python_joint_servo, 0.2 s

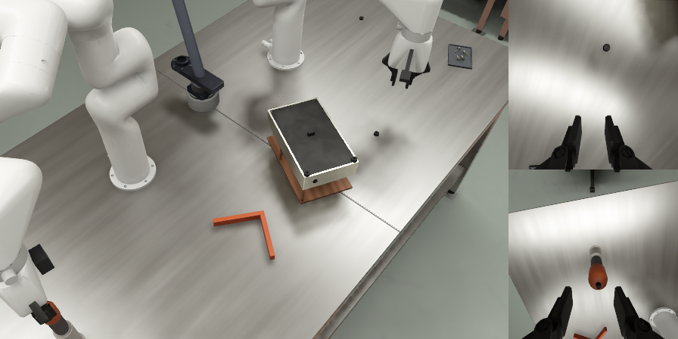R joints -1 2 -54 113 2 66 -136, 340 -718 246, 0 0 -100, -99 16 0, 55. L joints 31 -6 -34 139 -5 46 -65, 462 354 136, 0 0 -100, -91 -41 0, 32. Camera 857 -725 1065, -41 46 -79, 74 67 0
right.servo_j([-0.016, 0.029, -0.942, 1.969, 0.029, 1.154, -2.377])
right.gripper.move(0.055)
left.servo_j([0.542, -0.106, -0.596, 2.425, -0.089, 0.807, -1.137])
left.gripper.move(0.032)

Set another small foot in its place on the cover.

right.servo_j([-0.016, 0.029, -0.942, 1.969, 0.029, 1.154, -2.378])
left.servo_j([0.598, -0.030, -0.555, 2.436, -0.021, 0.726, -1.255])
